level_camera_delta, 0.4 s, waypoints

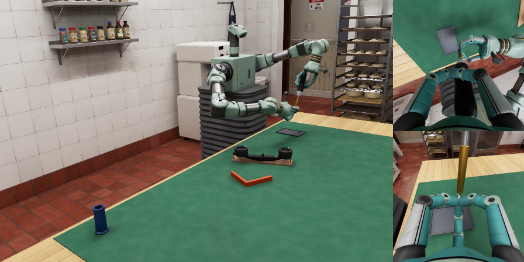R 549 534 1992, 72 34 61, 43 47 -77, 0, tips 0 -7 132, 6 5 133, -7 4 132. L 611 389 2001, -35 93 -9, -35 -22 -91, 30, tips 0 -9 137, -6 -17 142, -41 3 143. Base. Camera 671, -1 30 95, 100 5 0

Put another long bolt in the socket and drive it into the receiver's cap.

R500501500t500503498i495497497m504497497 L502500506511463505485t500492493i479533472m544499484 B500501500
